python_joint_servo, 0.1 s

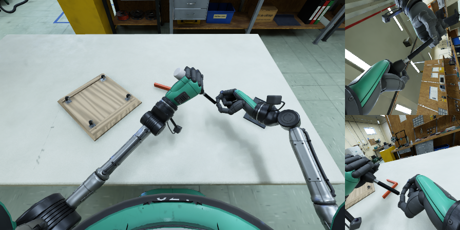R joints -10 24 6 116 73 -50 13, 440 -159 124, 8 83 -55, 100 -5 7, 0, tips 18 41 106, 19 54 108, 7 44 68, -10 42 60, -21 40 54. L joints 11 14 -40 102 3 18 -51, 501 -73 232, 97 -22 9, 23 78 -58, 0, tips 35 -64 102, 20 -37 68, 5 -36 68, -9 -32 64, -22 -31 61. Torso joints 281. Base. Head 0 52. Camera 111 0 562, 54 0 -84, 0 -100 0
right.servo_j([-0.181, 0.426, 0.103, 2.020, 1.279, -0.873, 0.224])
right.gripper.move(0.000)
right.move_thumb(0.018, 0.041, 0.106)
right.move_index(0.019, 0.054, 0.108)
right.move_middle(0.007, 0.044, 0.068)
right.move_ring(-0.010, 0.042, 0.060)
right.move_little(-0.021, 0.040, 0.054)
left.servo_j([0.184, 0.246, -0.698, 1.781, 0.058, 0.317, -0.892])
left.gripper.move(0.000)
left.move_thumb(0.035, -0.064, 0.102)
left.move_index(0.020, -0.037, 0.068)
left.move_middle(0.005, -0.036, 0.068)
left.move_ring(-0.009, -0.032, 0.064)
left.move_little(-0.022, -0.031, 0.061)
torso.move(0.281)
base.move(0.000, 0.000, 0.000)
head.move(0.001, 0.908)

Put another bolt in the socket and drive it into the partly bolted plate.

right.move_thumb(0.018, 0.042, 0.105)
right.move_index(0.019, 0.052, 0.106)
right.move_ring(-0.010, 0.042, 0.061)
right.move_little(-0.021, 0.040, 0.055)
left.servo_j([0.249, 0.305, -0.737, 1.756, 0.059, 0.394, -0.846])
left.move_thumb(0.035, -0.066, 0.102)
left.move_index(0.021, -0.045, 0.056)
left.move_middle(0.005, -0.045, 0.060)
left.move_ring(-0.010, -0.041, 0.055)
left.move_little(-0.022, -0.039, 0.049)
head.move(0.003, 0.908)
